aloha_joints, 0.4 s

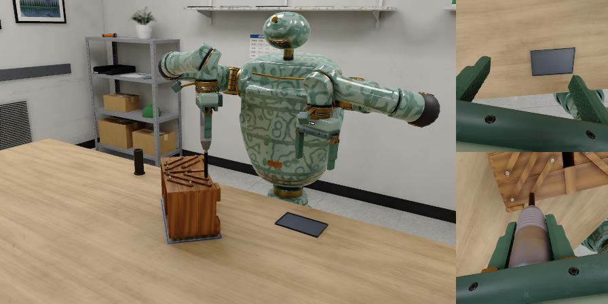R joints 114 17 -88 81 -119 121 69, 524 -61 317, 0 0 -100, -71 -70 -1, 34. L joints 101 54 -76 112 143 -130 87, 454 249 273, -1 0 -100, -34 -94 0, 100. Torso joints 282. Base. Camera 1439 567 626, -81 -49 -32, -52 85 2
[1.758, 0.934, -1.331, 1.960, 2.504, -2.271, 1.518, 0.91, 1.992, 0.303, -1.540, 1.416, -2.079, 2.116, 1.204, 0.31, 0.282, 0.000, 0.000, 0.000]

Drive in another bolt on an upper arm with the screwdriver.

[1.759, 0.933, -1.331, 1.958, 2.504, -2.271, 1.518, 0.91, 1.985, 0.304, -1.540, 1.422, -2.081, 2.111, 1.208, 0.23, 0.282, 0.000, 0.000, 0.000]
